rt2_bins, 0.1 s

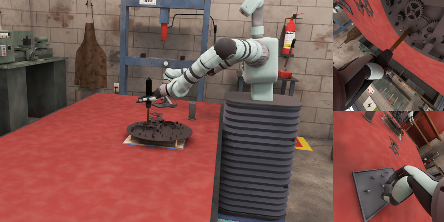R 574 -237 19, 0 0 -100, 21 98 0, 3, tips 15 28 90, 15 51 91, 6 36 62. L 585 409 167, 85 49 -20, -42 86 30, 0, tips 15 -58 96, 17 -63 105, 4 -31 101. Base. Camera 215 1853 501, 16 -96 -25, -98 -17 5

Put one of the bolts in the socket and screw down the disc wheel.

0 128 128 128 128 128 128 246 128 128 128 128 128 128 128 128 128 127 128 128 128 128 128 255 128 128 128 128 128 128 128 128 128 128 128 128
